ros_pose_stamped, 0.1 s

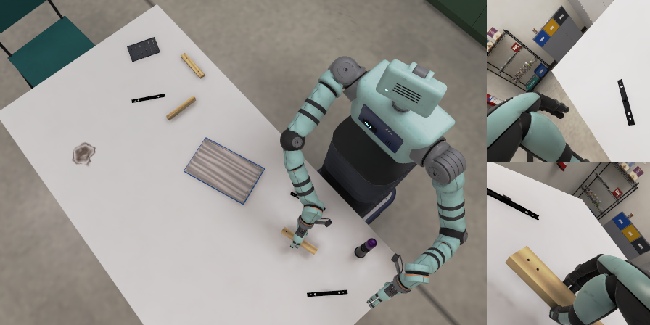R 503 78 56, 1 0 -100, 96 27 1, 24, tips 13 20 105, 18 57 105, 3 57 105. L 438 421 212, 0 -1 -100, -100 0 0, 81, tips 13 10 103, 18 -89 104, 3 -90 105. Base. Camera 827 243 1909, -19 -29 -94, -77 64 -5
right_pose: {position: {x: 0.5031, y: 0.0779, z: 0.0557}, orientation: {x: 0.605, y: 0.796, z: 0.002, w: 0.002}}
right_gripper: {position: 0.0242}
right_thumb: {thumb_x: 0.0126, thumb_y: 0.0205, thumb_z: 0.1046}
right_index: {index_x: 0.0180, index_y: 0.0570, index_z: 0.1052}
right_middle: {middle_x: 0.0035, middle_y: 0.0575, middle_z: 0.1050}
left_pose: {position: {x: 0.4377, y: 0.4208, z: 0.2117}, orientation: {x: 0.707, y: -0.708, z: 0.003, w: 0.002}}
left_gripper: {position: 0.0806}
left_thumb: {thumb_x: 0.0128, thumb_y: 0.0103, thumb_z: 0.1033}
left_index: {index_x: 0.0178, index_y: -0.0890, index_z: 0.1043}
left_middle: {middle_x: 0.0034, middle_y: -0.0895, middle_z: 0.1052}
base: {forward: 0.0000, left: 0.0000, turn_left: 0.000}

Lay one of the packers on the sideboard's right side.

right_pose: {position: {x: 0.5088, y: 0.0290, z: 0.0581}, orientation: {x: 0.656, y: 0.755, z: -0.002, w: 0.000}}
right_gripper: {position: 0.0092}
right_thumb: {thumb_x: 0.0136, thumb_y: 0.0273, thumb_z: 0.1029}
right_index: {index_x: 0.0178, index_y: 0.0524, index_z: 0.1041}
right_middle: {middle_x: 0.0035, middle_y: 0.0549, middle_z: 0.1042}
left_pose: {position: {x: 0.4377, y: 0.4204, z: 0.2118}, orientation: {x: 0.707, y: -0.708, z: 0.002, w: 0.002}}
left_thumb: {thumb_x: 0.0127, thumb_y: 0.0103, thumb_z: 0.1033}
left_middle: {middle_x: 0.0035, middle_y: -0.0895, middle_z: 0.1053}
base: {forward: 0.0000, left: -0.0001, turn_left: 0.000}
